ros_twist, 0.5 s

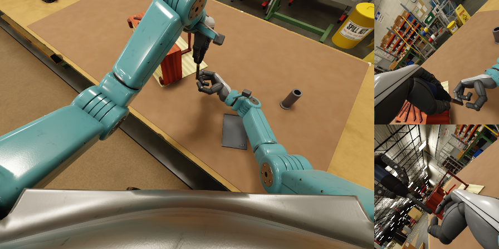R 549 -19 892, -11 98 16, 99 11 0, 3, tips 19 34 106, 19 60 107, 7 44 68. L 561 -29 1012, 6 7 -100, -90 43 -3, 24, tips 19 -17 125, 24 -58 126, 5 -55 125. Base. Camera 128 1 1354, 46 1 -89, 2 -100 0

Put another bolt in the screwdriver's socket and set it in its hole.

right_twist: {linear: {x: 0.000, y: 0.000, z: 0.000}, angular: {x: 0.00, y: 0.00, z: 0.00}}
right_gripper: {position: 0.005}
right_thumb: {thumb_x: 0.000, thumb_y: 0.000, thumb_z: 0.000}
right_index: {index_x: 0.000, index_y: 0.000, index_z: 0.000}
right_middle: {middle_x: 0.000, middle_y: -0.003, middle_z: 0.007}
left_twist: {linear: {x: 0.000, y: -0.001, z: 0.013}, angular: {x: 0.00, y: 0.00, z: 0.00}}
left_gripper: {position: 0.009}
left_thumb: {thumb_x: 0.000, thumb_y: 0.000, thumb_z: 0.000}
left_index: {index_x: 0.000, index_y: 0.000, index_z: 0.000}
left_middle: {middle_x: 0.000, middle_y: 0.000, middle_z: 0.000}
cmd_vel: {linear: {x: 0.000, y: 0.000}, angular: {z: 0.000}}
